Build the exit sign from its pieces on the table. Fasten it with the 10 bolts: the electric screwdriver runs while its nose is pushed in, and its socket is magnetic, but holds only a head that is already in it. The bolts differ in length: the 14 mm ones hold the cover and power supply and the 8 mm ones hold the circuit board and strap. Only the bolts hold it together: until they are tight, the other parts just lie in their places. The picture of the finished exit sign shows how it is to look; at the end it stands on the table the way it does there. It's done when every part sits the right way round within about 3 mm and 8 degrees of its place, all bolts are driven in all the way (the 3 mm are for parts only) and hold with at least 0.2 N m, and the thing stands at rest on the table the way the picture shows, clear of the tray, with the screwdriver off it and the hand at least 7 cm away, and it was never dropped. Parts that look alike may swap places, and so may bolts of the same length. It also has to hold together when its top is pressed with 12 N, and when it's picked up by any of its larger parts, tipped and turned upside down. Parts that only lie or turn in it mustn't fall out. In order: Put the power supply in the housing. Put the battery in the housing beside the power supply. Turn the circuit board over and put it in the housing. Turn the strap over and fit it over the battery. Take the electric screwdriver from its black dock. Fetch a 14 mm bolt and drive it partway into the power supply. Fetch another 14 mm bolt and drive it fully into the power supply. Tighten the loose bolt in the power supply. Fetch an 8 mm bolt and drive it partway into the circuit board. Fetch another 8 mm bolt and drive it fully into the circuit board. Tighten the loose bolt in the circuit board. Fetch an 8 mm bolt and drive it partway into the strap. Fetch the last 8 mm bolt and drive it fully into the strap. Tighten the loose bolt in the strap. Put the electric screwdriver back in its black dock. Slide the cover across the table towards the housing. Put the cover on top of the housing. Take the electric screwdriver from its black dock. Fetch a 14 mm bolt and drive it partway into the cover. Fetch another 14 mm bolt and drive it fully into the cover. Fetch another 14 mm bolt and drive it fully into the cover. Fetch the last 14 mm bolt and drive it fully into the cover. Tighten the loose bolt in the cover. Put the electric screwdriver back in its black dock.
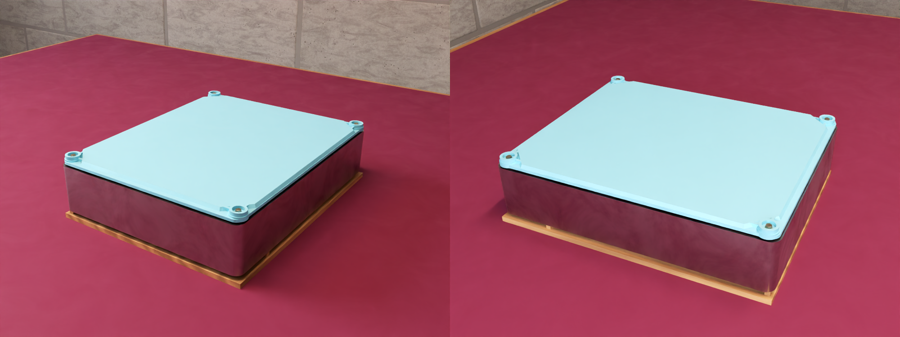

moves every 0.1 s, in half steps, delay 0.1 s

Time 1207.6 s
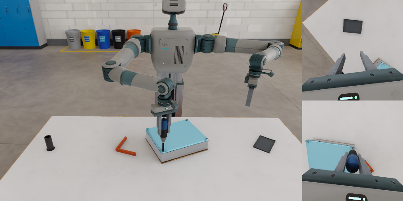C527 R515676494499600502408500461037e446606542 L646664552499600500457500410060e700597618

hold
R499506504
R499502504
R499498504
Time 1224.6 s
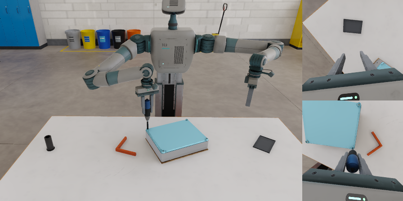C527 R493675547500600501407500462037e413627565 L646664552499600500457500410060e700597618

R497490503e494472494
R497490503e494472494
R499488501e497470492
R499484501e499468490
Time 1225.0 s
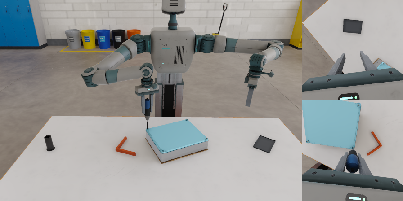C527 R493675547500600501407500462037e412623564 L646664552499600501457500410060e700597618

R500480503 Le499494493
R500480503
R497480503
R497478503
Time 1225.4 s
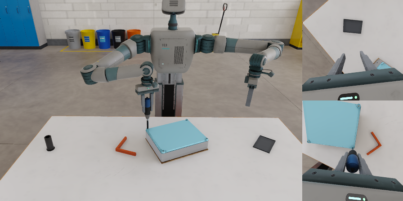C527 R493672547500600501407500462037e411619563 L646664552499600500457500410060e700597618

R496476504
R497474506
R497474509e499478496
R497478506e497472494
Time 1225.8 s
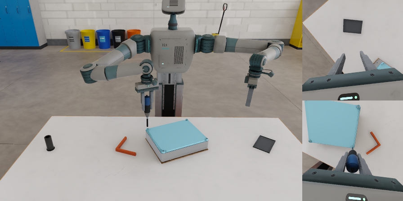C527 R493669547500600501407500462037e411617562 L646664552499600501457500410060e700596618

R493478504500502500500e491464497
R479470502500508500500e480456506
R456464499500516500500
R424470492500526500500
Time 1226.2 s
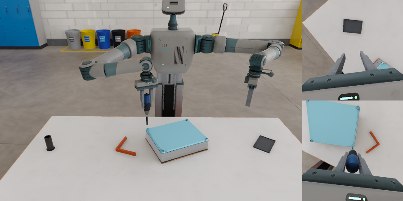C527 R492666548500600501407500463037e410611562 L646664552499600500457500410060e700597618

R397482488500534500500
R378492484500538500500
R374496485500540500500e417482593
R374496485499540501500
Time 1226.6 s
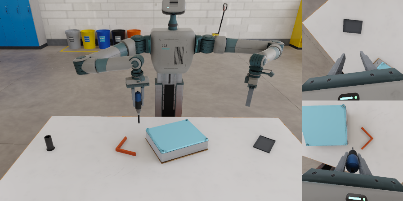C527 R480662546500600501403500477037e398607572 L646664552499600500457500410060e700597618

R375494487499542501500
R375496487499542501500
R374494485499542501500
R373494484499540501500
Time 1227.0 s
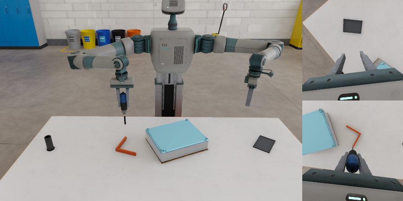C527 R456662543500600501400500504037e385604588 L646664552499600500457500410060e700597618

R373492481500540500500
R373492481500540500500
R374492480499542501500
R373494481499540501500e478482554
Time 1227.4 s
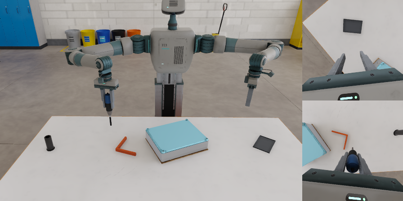C527 R435662539501600501404501528037e378602602 L645664552499600500457500410060e700597618

R374494483499540501500
R374494483499540501500
R377494482499542501500
R375496481499542501500
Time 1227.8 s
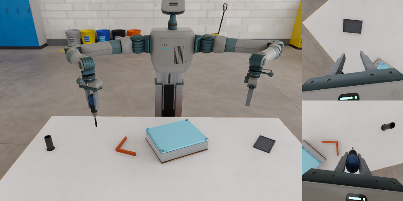C527 R414661536501600501413501550037e374600611 L645664552499600500457500410060e700597618

R374496483500542503500
R377494482500540503500
R378492484499540501500
R381492484499540501500
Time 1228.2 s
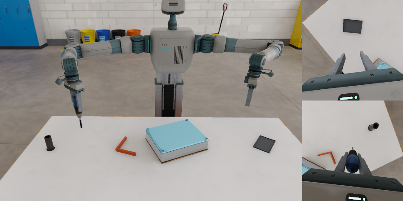C527 R392661532501600501428500569037e373599614 L645664552500600500457500410060e700597618

R381494487499540501500
R381494487500540503500
R378492487500540503500
R377490482499542501500e512496459
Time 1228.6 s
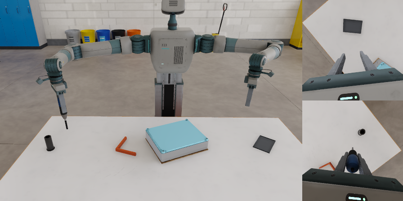C527 R374661529502600500444501583037e373599614 L645664552500600500457500410060e700597618

R382492482499540501500
R395496484500536503500
R419502488500528503500
R452508492500518503500
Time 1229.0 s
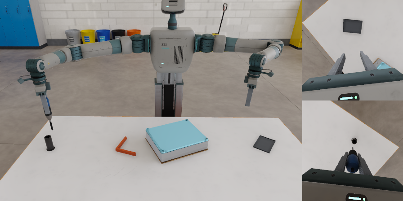C527 R351661526502600500467501595037e376599607 L645664552500600500457500410060e700596618

R479512496
R496510499
R501504501
hold
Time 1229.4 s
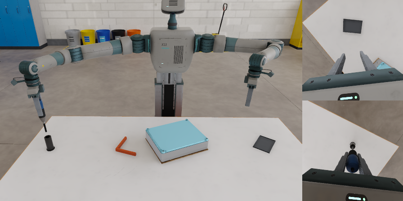C527 R345663525501600500475500597037e377600603 L645664552500600500457500410060e700596618

R504496501
hold
hold
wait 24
R503508503
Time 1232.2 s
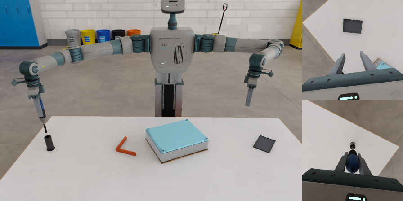C527 R345664524501600500475500597037e377600603 L645664552500600500457500410060e700596618

R504534501
R504564504
R503584503
R501592504
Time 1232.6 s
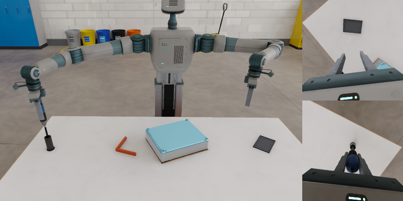C527 R345671524501600500475500597037e378602603 L645664552500600500457500410060e700596618

R500588503
R501572504
R501550504
R501528504
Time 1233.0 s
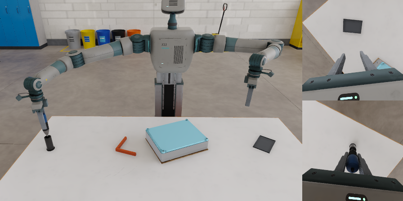C527 R345686525501600500475500597037e379607602 L645664552500600500457500410060e700596618

R500512503
R500504503
hold
hold
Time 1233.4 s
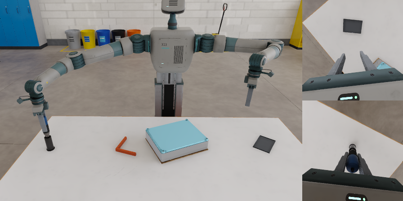C527 R345690525501600500475500597037e379609601 L645664552500600500457500410060e700596618

hold
R503494503
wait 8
R504496501
hold
R504498501
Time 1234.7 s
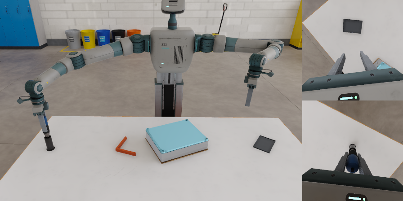C527 R345690525501600500475500597037e379609601 L645664552500600500457500410060e700596618

R503498503
R503500503
R503500503
R501500501
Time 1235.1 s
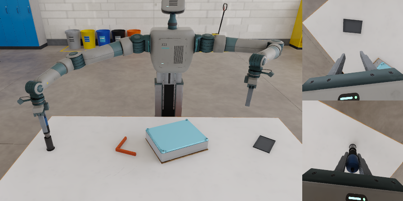C527 R345691525501600500475500597037e379610601 L645664552500600500457500410060e700596618

R501502501
R503502503
R503502503
R503502503
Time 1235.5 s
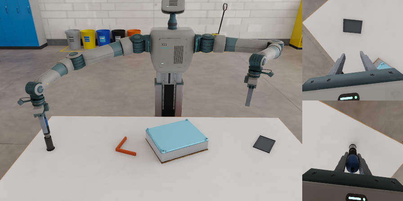C527 R345692525501600500475500597037e379610601 L645664552500600500457500410060e700596618

R501502504
R503502503
R503502503
R503502503
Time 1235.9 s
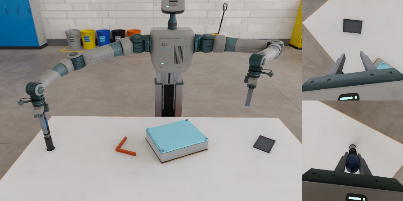C527 R345693525500600500475500597037e379610601 L645664552500600500457500410060e700596618

R503502503
R503494503
hold
hold
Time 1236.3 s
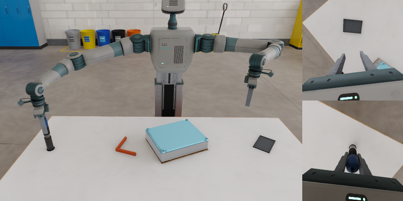C527 R345693525500600500475500597037e380611601 L645664552500600500457500410060e700596618

hold
hold
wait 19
R503496503500500500525
hold
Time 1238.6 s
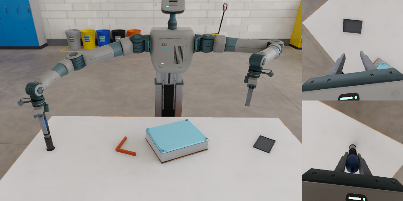C527 R345693525501600500475500597043e380611601 L645664552500600500457500410060e700596618

R503498503
hold
R501486501
R500458503
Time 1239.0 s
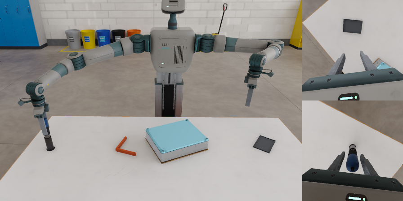C527 R345693525501600500475500597062e380611601 L645664552500600500457500410060e700596618

R500426503
R501398501
R504382504500498500500
R509374506501496499500
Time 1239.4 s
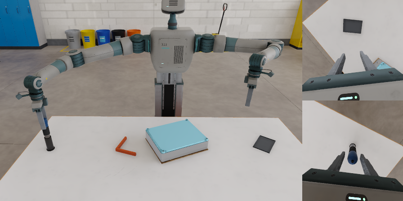C527 R345681525500600500475500597062e378607603 L645664552500600500457500410060e700596618

R528390514501492499500
R561424524500488500500
R592458535500486500500
R613482542500486500500
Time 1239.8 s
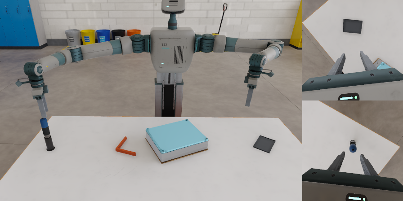C527 R351664527500600500470500595062e376601607 L645664552500600501457500410060e700596618

R621494546501486499500
R623500546500486497500
R623502543500486497500
R623502543500486497500
